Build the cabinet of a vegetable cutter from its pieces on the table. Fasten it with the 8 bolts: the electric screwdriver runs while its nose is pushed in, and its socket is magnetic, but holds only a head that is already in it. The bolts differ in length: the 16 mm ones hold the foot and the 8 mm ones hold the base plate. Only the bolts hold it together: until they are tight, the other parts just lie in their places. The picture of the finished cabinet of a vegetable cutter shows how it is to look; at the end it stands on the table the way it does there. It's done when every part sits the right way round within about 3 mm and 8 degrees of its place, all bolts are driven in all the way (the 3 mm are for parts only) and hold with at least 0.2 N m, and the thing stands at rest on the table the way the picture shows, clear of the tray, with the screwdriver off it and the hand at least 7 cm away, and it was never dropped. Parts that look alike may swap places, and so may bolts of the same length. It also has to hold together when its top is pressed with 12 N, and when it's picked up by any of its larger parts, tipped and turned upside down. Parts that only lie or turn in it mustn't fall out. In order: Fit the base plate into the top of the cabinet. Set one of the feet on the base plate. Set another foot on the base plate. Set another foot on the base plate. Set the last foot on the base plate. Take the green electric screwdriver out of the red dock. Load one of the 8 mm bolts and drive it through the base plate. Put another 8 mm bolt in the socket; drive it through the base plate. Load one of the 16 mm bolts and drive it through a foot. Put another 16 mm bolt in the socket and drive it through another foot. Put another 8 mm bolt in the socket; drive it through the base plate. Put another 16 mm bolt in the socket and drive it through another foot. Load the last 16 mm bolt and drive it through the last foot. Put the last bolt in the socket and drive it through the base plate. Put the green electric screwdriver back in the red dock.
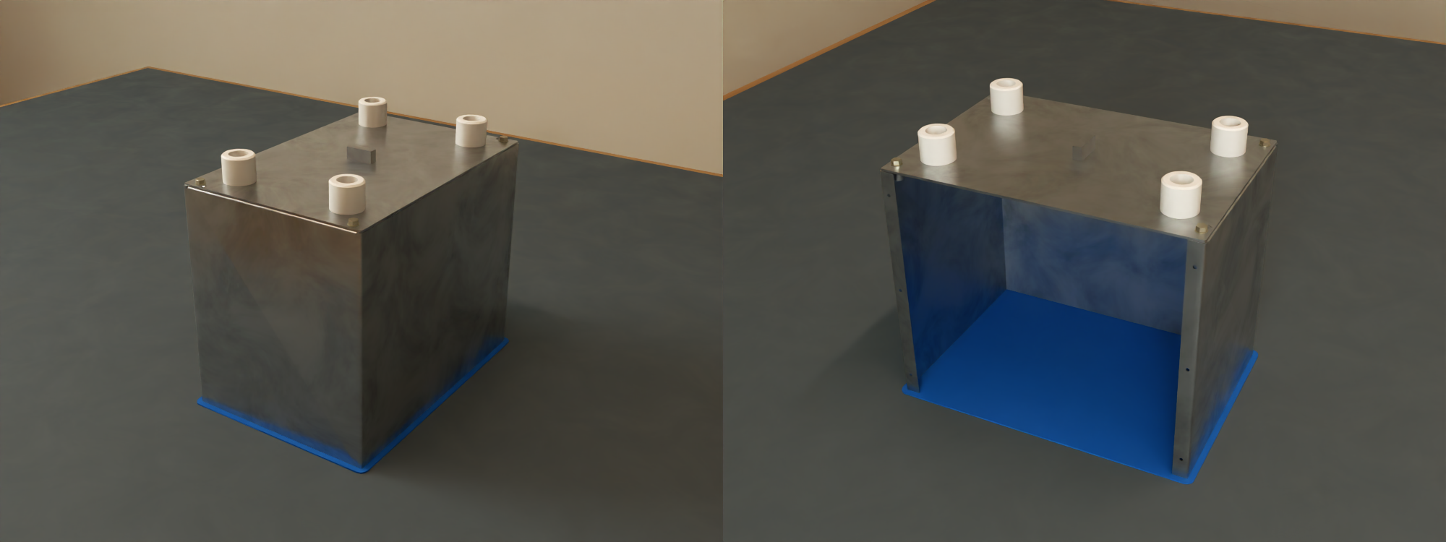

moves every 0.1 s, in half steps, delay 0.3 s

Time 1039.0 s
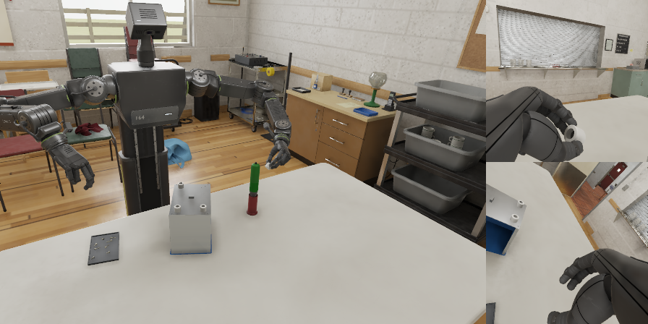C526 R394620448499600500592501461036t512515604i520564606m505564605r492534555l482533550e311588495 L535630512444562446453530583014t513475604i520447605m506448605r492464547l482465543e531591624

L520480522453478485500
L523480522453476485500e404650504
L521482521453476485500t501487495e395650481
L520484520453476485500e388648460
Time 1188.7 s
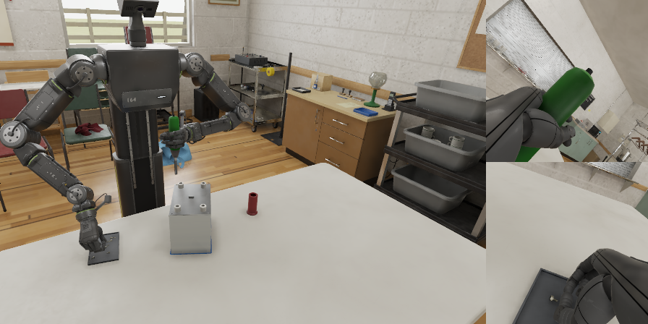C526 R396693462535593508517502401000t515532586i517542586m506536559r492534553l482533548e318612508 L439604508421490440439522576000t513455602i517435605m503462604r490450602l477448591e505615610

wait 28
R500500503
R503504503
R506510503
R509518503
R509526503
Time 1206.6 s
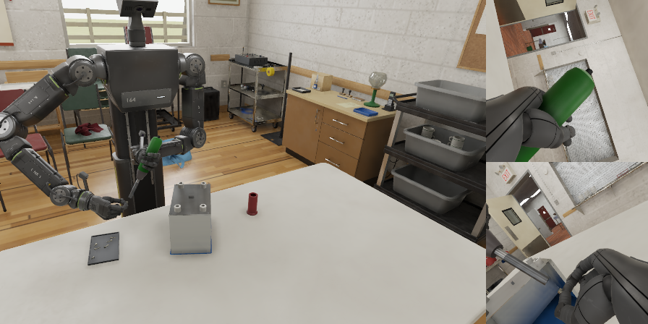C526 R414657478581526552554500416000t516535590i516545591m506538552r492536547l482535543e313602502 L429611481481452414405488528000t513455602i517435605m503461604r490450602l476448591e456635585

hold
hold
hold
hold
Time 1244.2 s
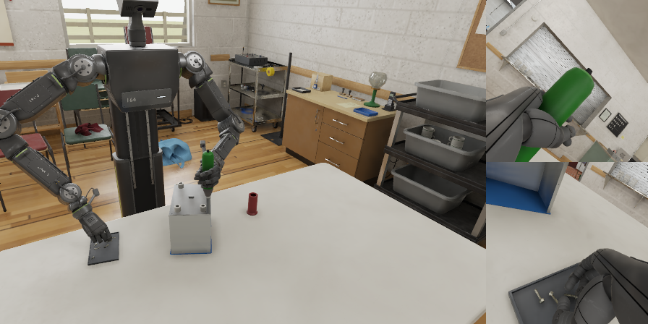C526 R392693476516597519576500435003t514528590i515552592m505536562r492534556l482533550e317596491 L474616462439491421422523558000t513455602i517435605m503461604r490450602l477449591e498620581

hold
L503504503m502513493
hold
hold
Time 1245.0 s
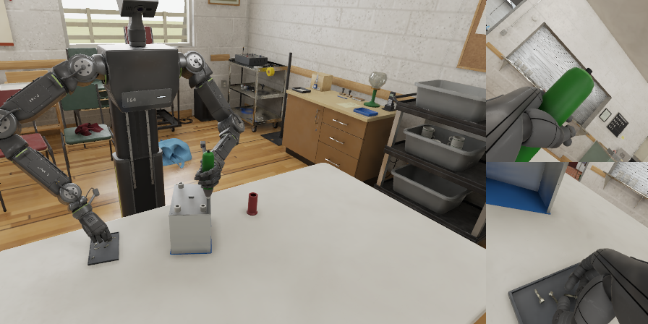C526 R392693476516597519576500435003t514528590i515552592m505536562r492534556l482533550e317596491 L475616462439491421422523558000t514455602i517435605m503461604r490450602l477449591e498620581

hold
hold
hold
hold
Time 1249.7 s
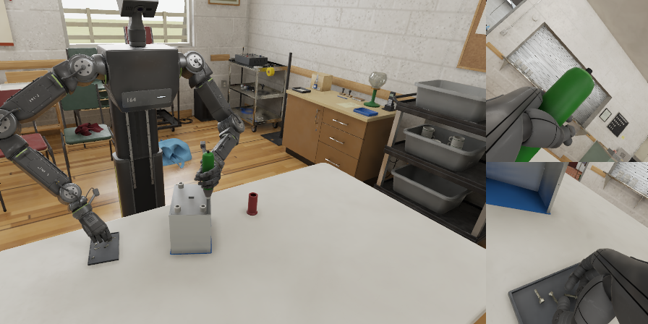C526 R392693476516597519576500435003t514528590i515552592m505536562r492534556l482533550e317596491 L475617462439491421422523558000t514455602i517435605m504461605r490450602l477449591e498620581

hold
hold
hold
hold
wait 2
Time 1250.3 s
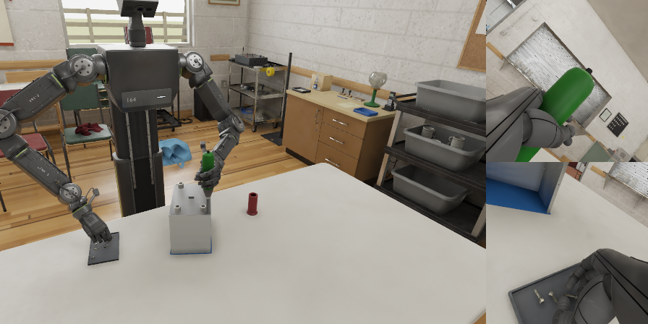C526 R392693476516597519576500435003t514528590i515552592m505536562r492534556l482533550e317596491 L475617462439491421422523558000t514455602i517435605m504461605r490450602l477449591e498620581

hold
hold
hold
hold
hold
hold
hold
hold
Lm501513493
hold
hold
Lt500475486
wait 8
R501504504 L500500503
R503508506 L500496503
R506518508 L500490503
R506524511499498499500 L500482503
R504524510 L501472504
R501522507 L501458504
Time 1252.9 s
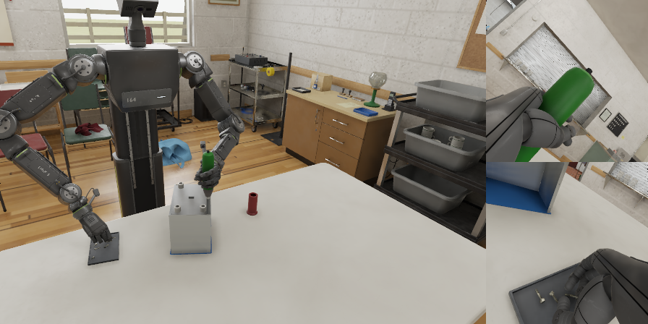C526 R392694476516597519576500435003t514528590i515552592m505536562r492534556l482533550e318596492 L475617462439491421422523558000t514455602i517435605m503461605r490450602l477449591e498620581

R501514504 L500444506
R499510504 L497440506
L499448504
L500464503
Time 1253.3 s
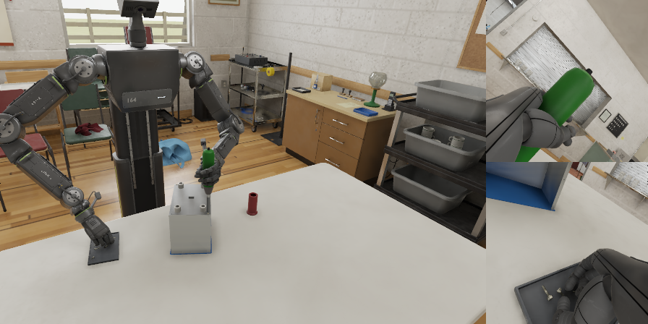C526 R393697477516597519576500436003t514528590i515552592m505536562r492534556l482533550e319600494 L475614461439490421422522558000t514455602i517435605m503461605r490450602l477449591e497621582

Rt500499501 L499480501500500500500
hold
L499496501
Rt500499502
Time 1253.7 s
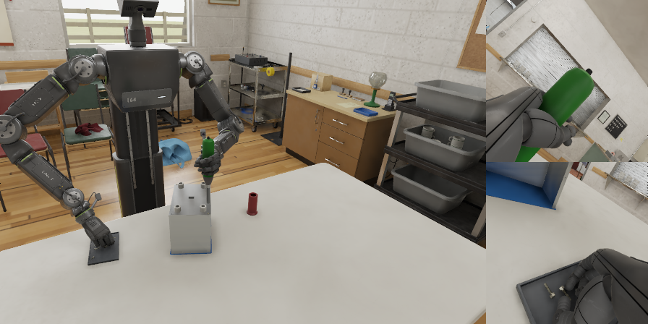C526 R393699477516597518577499436003t514528590i515551591m505536562r492534556l482533550e319601494 L475605462439490421422522558000t514455602i517435605m503461605r490450602l477449591e498621582

hold
hold
Rt500498502
L500498503
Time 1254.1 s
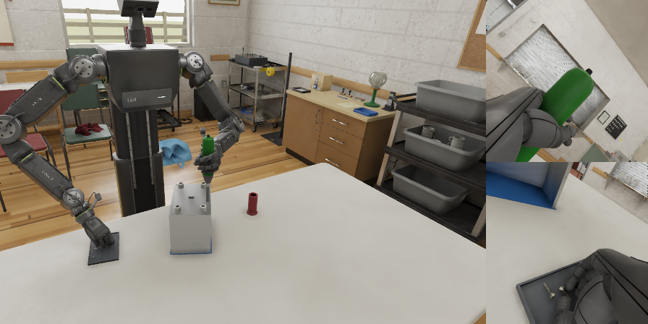C526 R393699477516597518577500436003t515528590i515551591m505536562r492534556l482533550e319601494 L475604462439490421421522558000t514455602i517435605m503461605r490450602l477449591e498620581

hold
Rt500497502
Lt499474485
Lm501513492
hold
Lm501513493
Lm501512494
Rt499496503
Ri499501501
hold
Lt500475486
hold
hold
hold
hold
Rt499496503
hold
Rt499495503
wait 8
Rt499494502
hold
hold
hold
Rt500499500i501497499r500500499
Rt500505498i501494497m500500498r500500498l500500498
Rt501509496i502490495m501500497l501500498
Ri501493496r500500497
Rt500497502i499505502m500500502r500500502l500500502
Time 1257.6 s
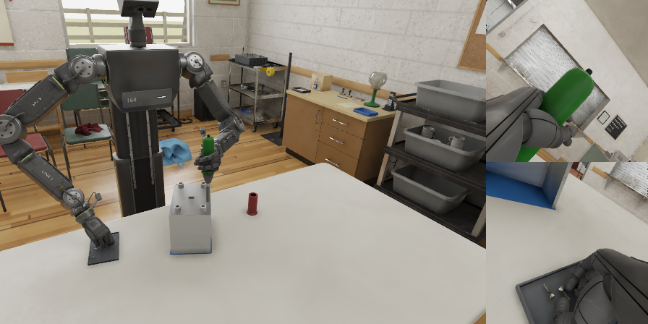C526 R393699477516597518577500436004t515527590i515551592m505536562r492534555l482533550e319601494 L475604462439490421421522558000t514455602i517435605m503461604r490450602l477449591e498620582

Rt499494503i499506503r500500502
Rt500497502i500501502l500500501
Rt500502500i501496499m500501498r500500498l500500498
Rt500504499i501494498m500500497l501500498
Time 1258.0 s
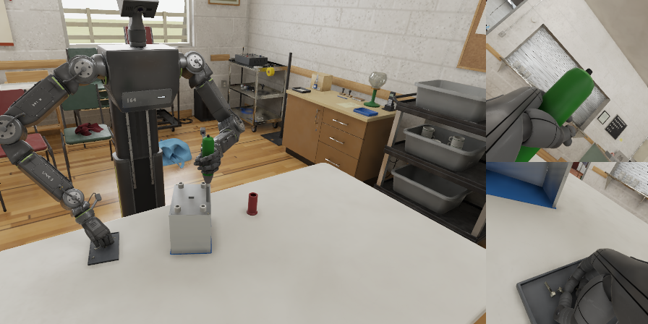C526 R393699477516597519577500436000t515532588i516545588m506536559r492534553l483533548e319601494 L475604462439490421421522558000t514455602i517435605m503461604r490450602l477449591e498620582

Rl501500498
Rt500503499i500497499m500500497r500500498l501500498
Ri500497500r500500498
Rm500500497r500500498l500500498
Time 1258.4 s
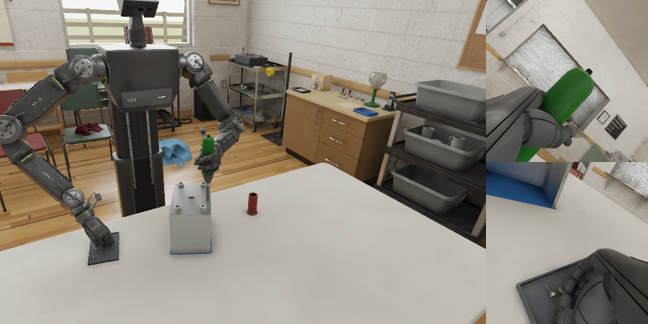C526 R393699477516597518577500436000t515532589i516545590m505537560r492534554l482533548e319601494 L475604462439490421421522558000t514455602i517435605m503461604r490450602l477449591e498620582

Rr500500498l500500498
Rt500504499i501497498m500500498r500500498
Rm500500498r500500498l500500498
Rr500500498
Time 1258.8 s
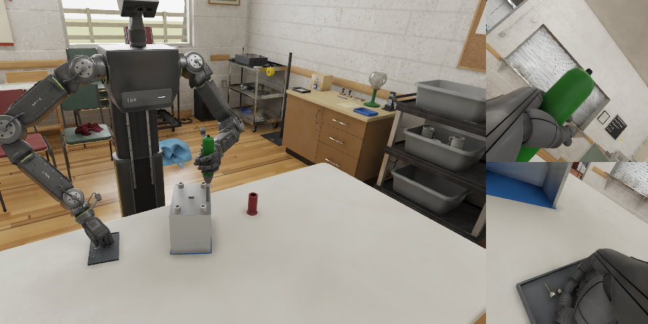C526 R393699477516597518577500436000t515532589i516544590m505537557r492534551l483533546e319601494 L475604462439490421421522558000t514455602i517435605m503461604r490450602l477449591e498620582

Rm500501498r500501498l500501499
R501500501
R501498501i500496498
R501494501r499501499l500501499
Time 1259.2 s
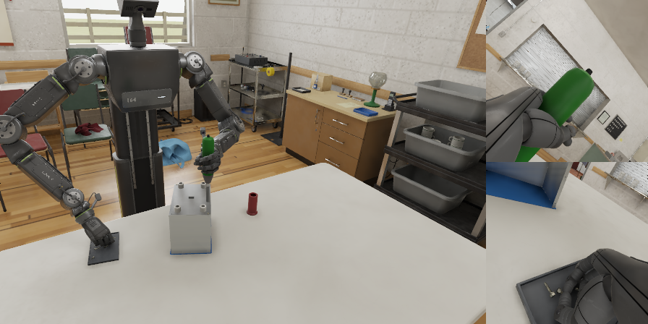C526 R393699477516597518577500436000t515532589i517544590m505536554r492533549l482533544e319601494 L475604462439490421421522558000t514455602i517435605m503461604r490450602l477449591e498620582

R500490503
R501482501
R501474501r500501499l500501500
R501472501i501495498
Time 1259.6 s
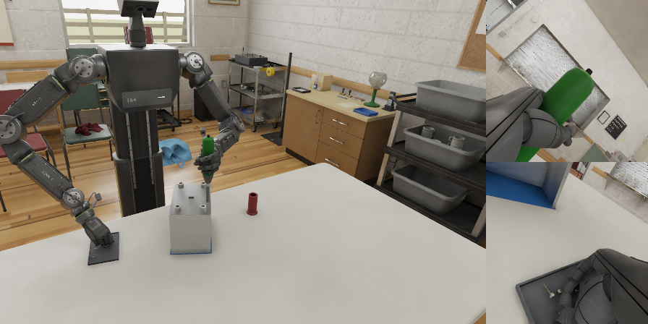C526 R393699477516597518576500436000t515533589i516544590m505537553r492535548l482534543e319601494 L475604462439490421421522558000t514455602i517435605m503461604r490450602l477449591e498620582

R500474503
hold
R500490503
hold
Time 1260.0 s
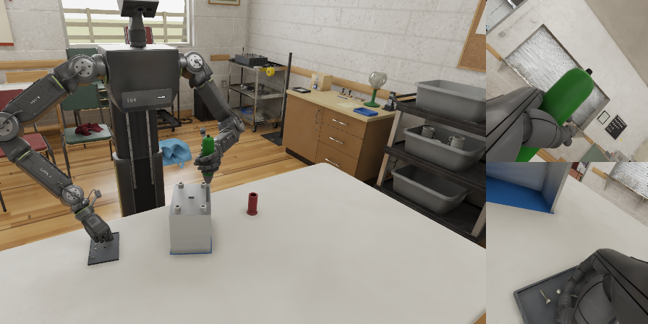C526 R393695477516597518576500436000t515533589i516544591m505537553r491536547l482535543e318598493 L475604462439490421421522558000t514455602i517435605m503461604r490450602l477449591e498620582

hold
hold
hold
hold
hold
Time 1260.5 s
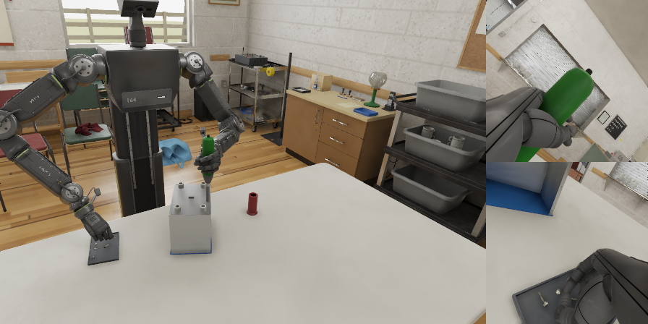C526 R393693477516597518577500436000t515532590i516543591m505537553r491536547l482535543e317597492 L475604462439490421421522558000t514455602i517435605m503461604r490450602l477449591e498620582

hold
R500496503
R500494503
R500488503506502494500
R500480503511504489500
R503472503518506479500i501496497
R506466503524506473500
R510462501529508467500
R514458500532508464500
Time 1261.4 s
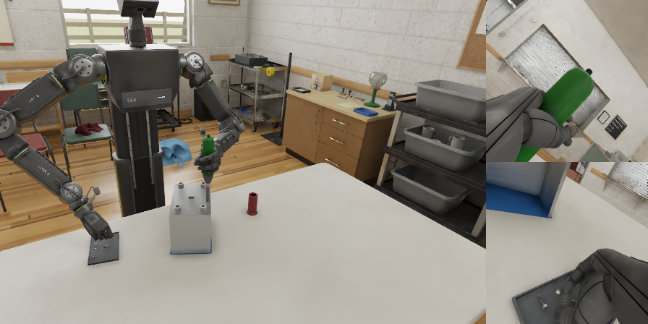C526 R393692477518596521576499435000t515532590i516543591m505537553r491536547l482535543e317596492 L475604462439490421421522558000t514455602i517435605m503461604r490450602l477449591e498620582

R520456500534510463500 L496496504
R524454498532510462500e493516521 L490494507500502500500
R527452498532510462500 L468490516497506503500
R530452501532510462500 L445484525494512506500
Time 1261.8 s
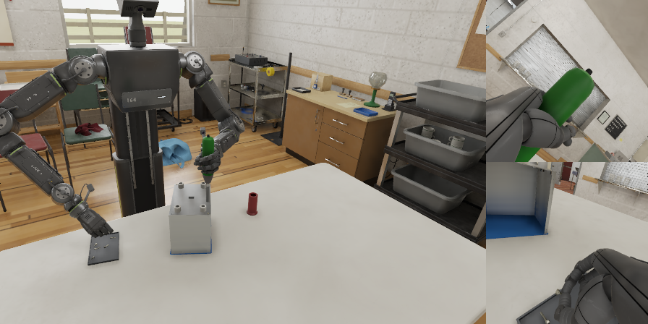C526 R395686477535587534573497432000t515532589i517543591m505537553r491536547l482535543e314595495 L475604462439490421421522558000t514455602i517435605m503461604r490450602l477449591e498620582

R534452503532510462500t501504499 L414474536493516507500
R535452504532510462500 L393464543492518509500
R535454504532510462500 L377462548492520509500
R535454504534510463500 L373464549490520507500
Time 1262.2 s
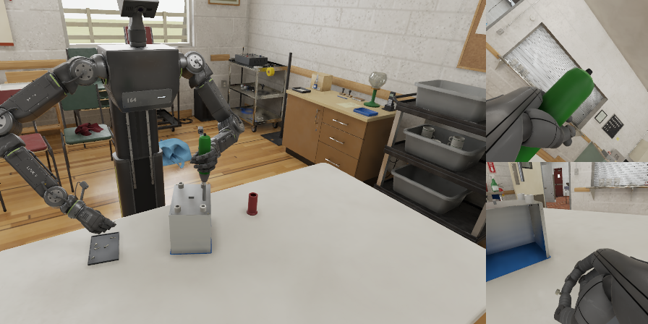C526 R400679477552573545569495428000t515532589i517543591m505537553r491536547l482535543e313598498 L472603463438489422422522559000t514455602i517435605m503461604r490450602l477449591e497621582

R534456503534510463500 L373466549490520507500
R531458503534510463500 L375468548489520509500
R527460501531510463500i500495497 L376472546490522510500
R524462504531510463500 L376478544489524511500
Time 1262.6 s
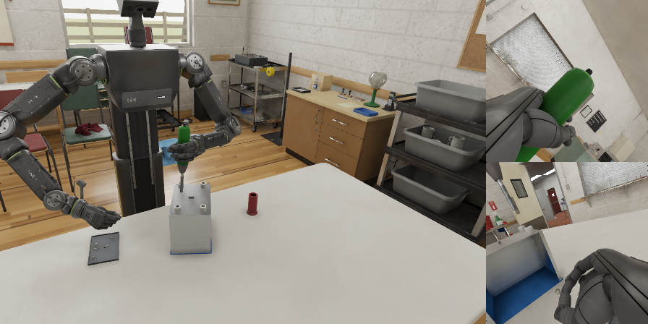C526 R407669478570547554563495422000t515533590i517543591m505537553r491536547l482535543e314601500 L451597470431481431428521566000t514455602i517435605m503461604r490450602l477449591e494623583

R518466504529510467500 L389486536489526511500e438526495
R514472506527508470500 L407496529487526510500e450518491
R509480506520506477500 L437502519490520507500
R507488504513504484500 L462506513494514506500
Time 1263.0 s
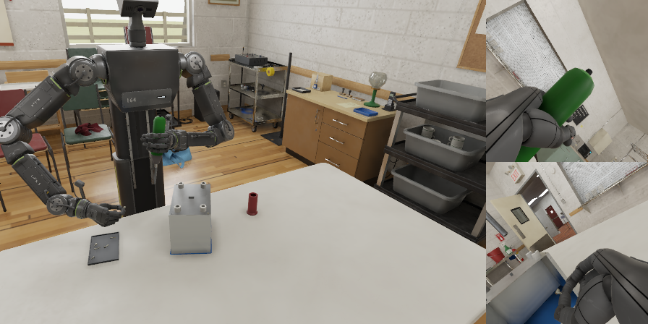C526 R412662478580521556558498418000t515533590i516543591m505537553r491536547l482535543e317606501 L431593478425473440435521573000t514455602i517435605m503461604r490450602l477449591e485628582

L485502507497508503500
hold
hold
hold
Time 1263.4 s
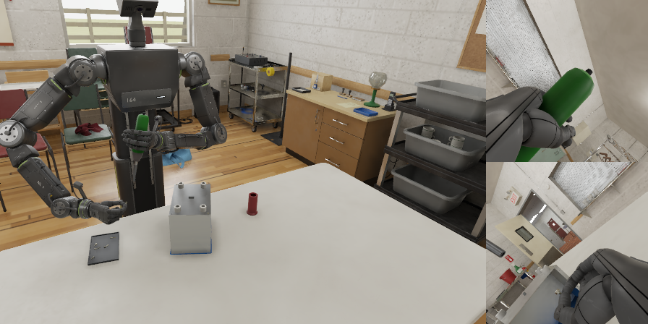C526 R414657478584502554554500416000t515533590i516543591m505537553r491536547l482535543e318609504 L418593482420465451443522579000t514455602i517435605m503461604r490450602l477449591e479630581

hold
hold
hold
hold
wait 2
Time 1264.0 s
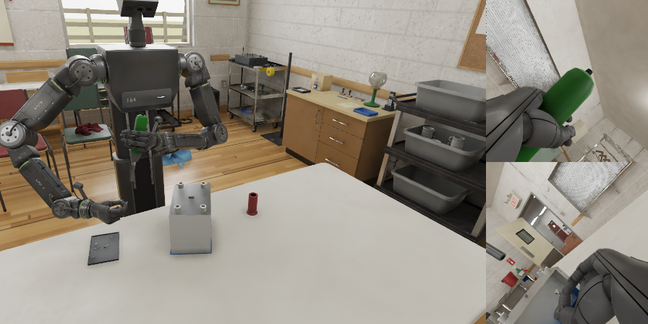C526 R414657478584500554554500416000t515533590i516543591m505537553r491536547l482535543e319610504 L417593482419464453444522580000t514455602i517435605m503461604r490450602l477449591e480630580

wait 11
Rt500503498
hold
hold
hold
hold
hold
hold
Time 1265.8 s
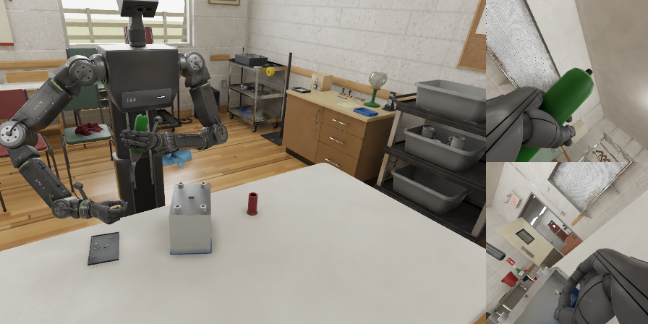C526 R414657478584500554554500416000t515532590i516543591m505537553r491536547l482535543e319610504 L417593482419464453444522580000t514455602i517435605m503461604r490450602l477449591e480630580

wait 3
R500498503499500499500 L500502503499502499500
R500498503499498496500 L496512501499506499500
R503500503497498492500 L492530500497512497500
R504498501497498489500 L486554500494524497500
R504498501497498489500 L482568502491532494500
R504498501497498492500 L483572503491534494500
L489562503494528494500
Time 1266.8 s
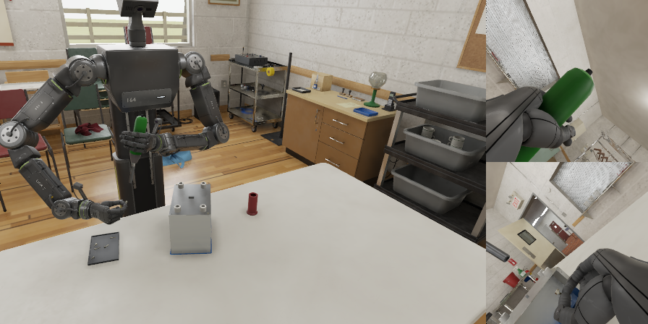C526 R414657478584499554554499416000t515532590i516543591m505537553r491536547l482535543e319610504 L416595482418464456446523581000t514455602i517435605m503461604r490450602l477449591e482628578

L492542503497518494500
L494522503
hold
hold
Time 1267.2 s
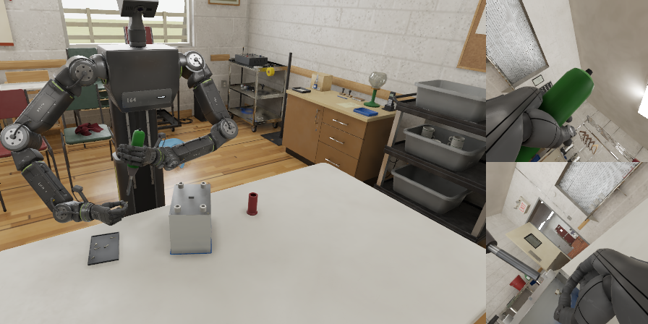C526 R415657478583495555555495417000t515532590i516543591m505537553r491536547l482535543e322612504 L413606482411464472461527588000t514455602i517435605m503461604r490450602l477449591e491620568

R500496503
hold
hold
hold
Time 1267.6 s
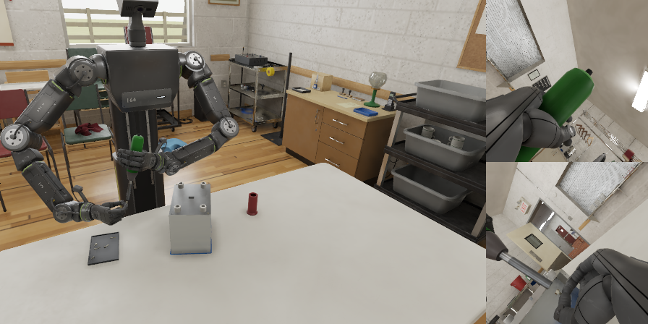C526 R414657478583495556555494417000t515532590i516543591m505537553r491536547l482535543e322612504 L412609482410465475465528589000t514455602i517435605m503461604r490450602l477449591e492619566

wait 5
Ri501495496
hold
hold
hold
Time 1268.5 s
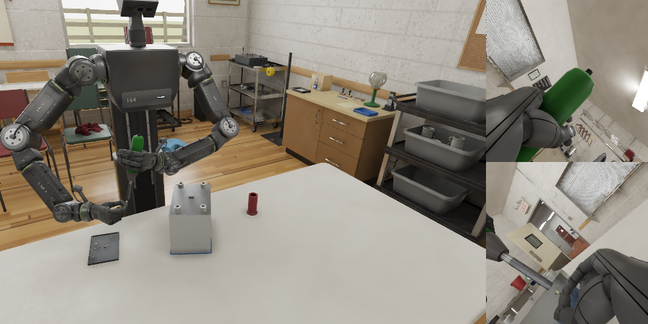C526 R414657478583495555555494417000t515532590i516543591m505537553r491536547l482535543e321612504 L413609482410465475465528589000t514455602i517435605m503461604r490450602l477449591e492619566

Rt500504499
hold
hold
hold
hold
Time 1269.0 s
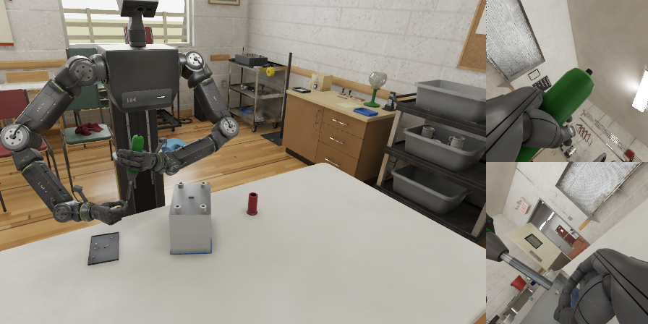C526 R414657478583495555555494417000t515532590i516543591m505537553r491536547l482535543e321612504 L413609482410465475465528589000t514455602i517435605m503461604r490450602l477449591e492619566

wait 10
Rt499503499
hold
hold
hold
Rt500503499
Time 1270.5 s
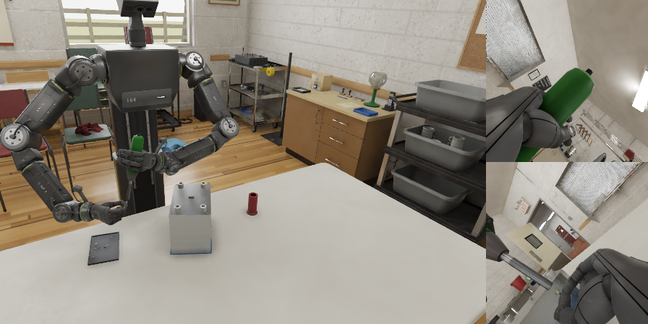C526 R414657478583495555555494417000t515532590i516543591m505537553r491536547l482535543e321612504 L413609482410465475465528589000t514455602i517435605m503461604r490450602l477449591e492619566

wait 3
R500498503500502500500
R500498503501504501500
R500496503500508503500
R500496503500510506500
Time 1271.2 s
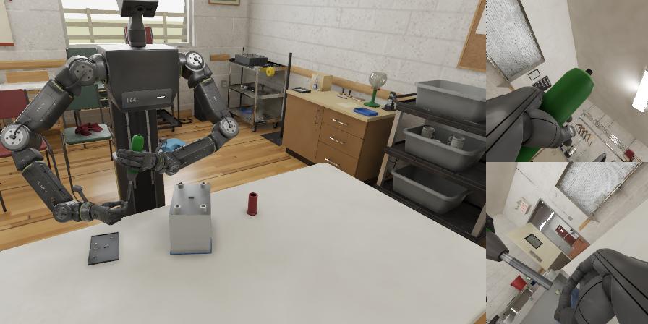C526 R414657478583495555555494417000t515532590i516543591m505537553r491536547l482535543e321612504 L413609482410465475465528589000t514455602i517435605m503461604r490450602l477449591e492619566

R501496504499512507500
R501496504500510506500
hold
R501496504
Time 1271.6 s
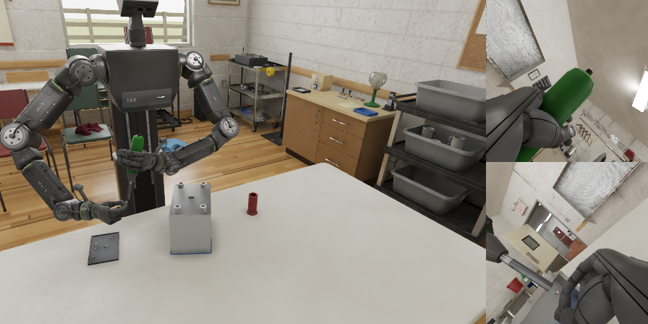C526 R414656478585496553552495415000t515532590i516543591m505537553r491536547l482535543e320612505 L413609482410465475465528589000t514455602i517435605m503461604r490450602l477449591e492619566

R503494503501496501500
R503492503501494501500
R503492503501492501500
R503492503501492501500
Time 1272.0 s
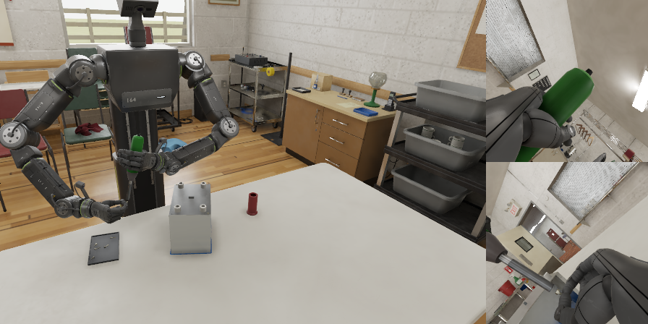C526 R415656478587498549549497413000t515532590i516543591m505537553r491536547l482535543e319611506 L413609482410465475465528589000t514455602i517435605m503461604r490450602l477449591e492619566

R503494503501492501500
R501494504501492501500
R501494504
R500494503499500499500
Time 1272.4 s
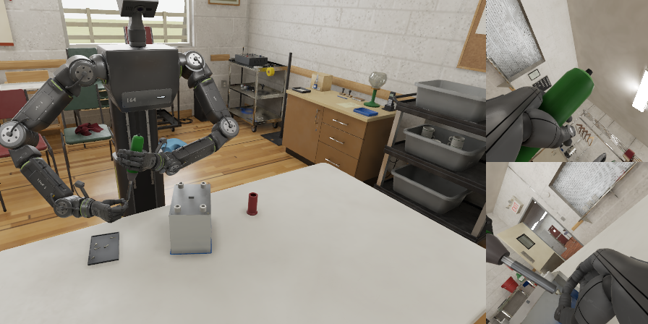C526 R415655478586498551551498414000t515532590i516543591m505537553r491536547l482535543e319610505 L413609482410465475465528589000t514455602i517435605m503461604r490450602l477449591e492619566

R500496503
hold
R500500503500500500500
R500500503
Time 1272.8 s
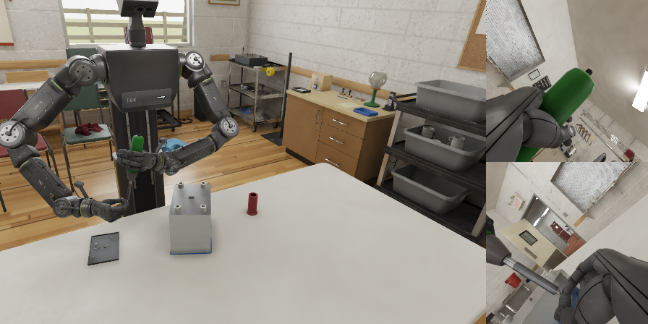C526 R415654478584498555555499416000t515532590i516543591m505537553r491536547l482535543e319609503 L413609482410465475465528589000t514455602i517435605m503461604r490450602l477449591e492619566

hold
hold
hold
hold
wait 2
